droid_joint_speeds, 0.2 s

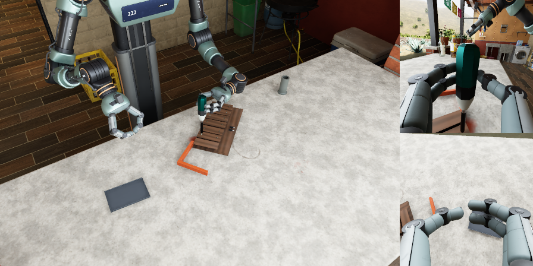R joints 0 30 124 29 -73 98, 548 -291 261, 71 14 -69, 18 -98 -1, 6, tips 0 -13 129, 12 11 130, -12 11 130. L joints 0 3 80 100 -77 -11, 466 33 180, 25 -97 7, -97 -25 0, 27, tips 0 23 145, 12 -21 147, -12 -21 146. Torso joints 781. Base. Camera 1252 -496 964, -59 39 -70, 55 84 0

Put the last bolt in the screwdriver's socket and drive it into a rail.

[0.00, 0.00, 0.00, 0.00, 0.00, 0.00, 0.95, 0.000, 0.000, 0.000, 0.000, 0.000, 0.000, 0.000, 0.000, 0.000, 0.01, 0.00, -0.09, 0.02, -0.01, -0.08, 0.90, 0.000, 0.000, 0.000, 0.000, 0.000, 0.000, 0.000, 0.000, 0.000, 0.000, 0.000, 0.000, 0.00]
